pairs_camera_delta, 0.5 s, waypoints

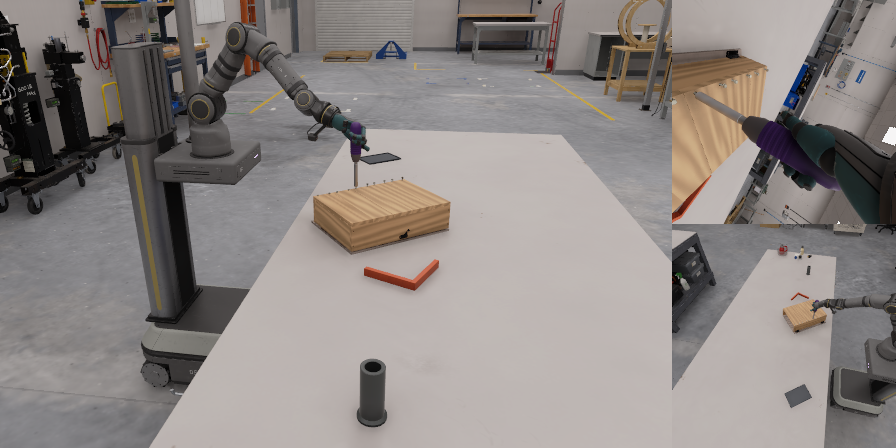R 69 -215 1459, 29 74 -61, 94 -11 32, 0, tips 55 81 66, 17 28 72, 4 22 57. Base. Camera 607, -1 -92 -40

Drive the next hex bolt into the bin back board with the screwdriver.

position x=+0 y=+3 z=+0 rotation rx=-0.2 ry=-0.1 rz=+0.4 thumb thumb_x=+0 thumb_y=-1 thumb_z=+1 index index_x=+1 index_y=-1 index_z=-9 middle middle_x=+1 middle_y=+4 middle_z=-7 | base forward=+0 left=+0 turn_left=+0.0
